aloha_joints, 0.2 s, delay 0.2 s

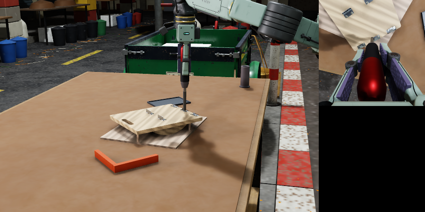R joints -65 104 77 101 74 100 -57, 703 106 193, 1 0 -100, 31 -95 0, 29. Torso joints 609. Base. Camera 386 1511 483, 27 -92 -28, -96 -27 -2
[-1.135, 1.822, 1.336, 1.755, 1.284, 1.737, -0.986, 0.24, 0.609, 0.000, 0.000, 0.000]

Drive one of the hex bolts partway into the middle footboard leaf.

[-1.133, 1.824, 1.336, 1.750, 1.286, 1.738, -0.983, 0.12, 0.609, 0.000, 0.000, 0.000]
